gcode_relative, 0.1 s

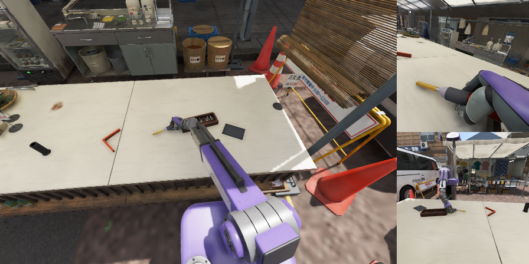R 715 296 782, 2 50 -86, 91 35 22, 8, tips 14 34 121, 21 61 123, 4 53 121, -12 54 120, -27 56 107. Base. Head -5 54. Camera 29 166 1653, 58 -5 -81, -9 -100 0

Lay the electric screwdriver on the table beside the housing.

G91 G1 X0.0 Y0.0 Z0.0 A0.0 B0.0 C0.0 S8.8
M100 (thumb) -0.4 -1.0 -0.4
M100 (index) 0.1 1.2 0.2
M100 (middle) 0.0 1.4 0.0
M100 (ring) 0.0 1.2 -0.1
